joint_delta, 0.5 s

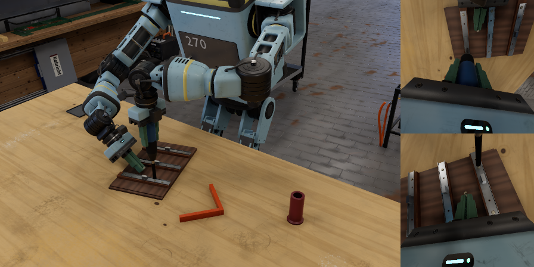R joints 64 17 -64 65 -86 65 -78, 482 2 25, -19 69 -70, 96 27 0, 2. L joints 95 23 -84 90 78 -90 -24, 500 85 175, 0 0 -100, -100 0 0, 35. Torso joints 473. Base. Camera 1262 930 836, -66 -56 -50, -63 78 -3

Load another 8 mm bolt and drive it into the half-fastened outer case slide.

R499497497494495496499498 L501500501499501499499465
